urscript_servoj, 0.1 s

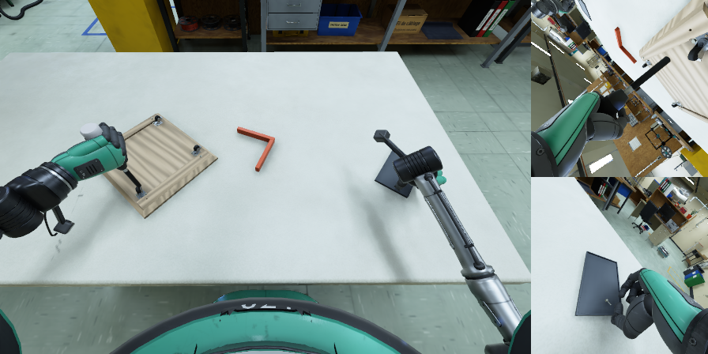R joints 1 29 -6 110 -12 -89 73, 434 -387 26, 4 -7 -100, 47 -88 8, 2, tips 17 34 106, 19 60 108, 6 43 74, -10 40 66, -21 39 59. L joints -44 57 23 127 -29 1 -12, 461 340 199, 96 27 -9, -26 95 16, 0, tips 35 -64 102, 20 -39 66, 5 -37 67, -9 -33 62, -22 -32 59. Torso joints 280. Base. Head 0 52. Camera 112 0 561, 54 0 -84, 0 -100 0
servoj([0.0107, 0.4988, -0.1061, 1.9131, -0.2079, -1.5513, 1.2824]) # right
rq_move(249) # right
set_thumb([0.017, 0.034, 0.106]) # right
set_index([0.019, 0.060, 0.108]) # right
set_middle([0.006, 0.043, 0.074]) # right
set_ring([-0.010, 0.040, 0.066]) # right
set_little([-0.021, 0.039, 0.059]) # right
servoj([-0.7692, 0.9988, 0.3973, 2.2199, -0.4990, 0.0143, -0.2078]) # left
rq_move(255) # left
set_thumb([0.035, -0.064, 0.102]) # left
set_index([0.020, -0.039, 0.066]) # left
set_middle([0.005, -0.037, 0.067]) # left
set_ring([-0.009, -0.033, 0.062]) # left
set_little([-0.022, -0.032, 0.059]) # left
set_torso([0.280])
set_base([0.000, 0.000, 0.0000])
set_head([0.0012, 0.9076])

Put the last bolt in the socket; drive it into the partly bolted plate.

servoj([0.0100, 0.4977, -0.1038, 1.9115, -0.2035, -1.5486, 1.2816]) # right
rq_move(248) # right
set_thumb([0.017, 0.035, 0.106]) # right
set_middle([0.006, 0.044, 0.074]) # right
set_ring([-0.010, 0.040, 0.065]) # right
servoj([-0.7759, 1.0058, 0.4028, 2.2222, -0.4945, 0.0104, -0.2030]) # left
set_thumb([0.035, -0.066, 0.102]) # left
set_index([0.021, -0.046, 0.056]) # left
set_middle([0.005, -0.045, 0.062]) # left
set_ring([-0.011, -0.041, 0.055]) # left
set_little([-0.022, -0.040, 0.049]) # left
set_head([0.0027, 0.9076])
